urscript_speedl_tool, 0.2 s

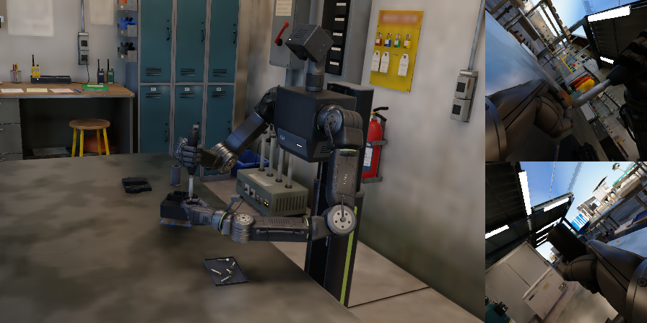R -86 377 1347, 79 -7 -61, -61 -16 -78, 0, tips 31 54 86, 17 29 61, 5 28 61, -7 23 58, -18 23 58. L -130 542 1384, -46 -14 88, 89 -2 46, 0, tips 15 -33 90, 16 -46 91, 6 -38 53, -9 -36 47, -19 -35 43. Base. Camera 699, 2 28 96, 100 -6 0

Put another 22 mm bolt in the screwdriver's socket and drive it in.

speedl(in_tool([0.000, 0.000, 0.000, 0.00, 0.00, 0.00]), a=5) # right
rq_move(255) # right
set_thumb([0.000, 0.000, 0.000]) # right
set_index([0.000, 0.000, 0.000]) # right
set_middle([0.000, 0.000, 0.000]) # right
set_ring([0.000, 0.000, 0.000]) # right
set_little([0.000, 0.000, 0.000]) # right
speedl(in_tool([0.000, 0.000, 0.000, 0.00, 0.00, 0.00]), a=5) # left
rq_move(255) # left
set_thumb([0.000, 0.010, 0.000]) # left
set_index([0.000, -0.010, 0.000]) # left
set_middle([0.000, 0.000, 0.000]) # left
set_ring([0.000, 0.000, 0.000]) # left
set_little([0.000, 0.000, 0.000]) # left
set_base([0.000, 0.000, 0.00])
